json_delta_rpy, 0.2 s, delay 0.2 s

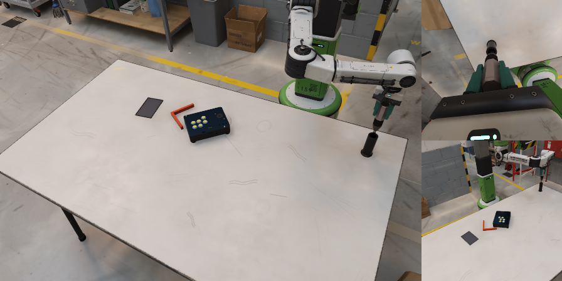R 556 404 995, 0 0 -100, -11 -99 0, 33. Base. Camera 1655 349 1897, -57 -39 -73, -48 87 -9

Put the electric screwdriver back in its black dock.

{"arm": {"position": {"x": -0.2, "y": 0.1, "z": -13.0}, "grip": 0.00}}
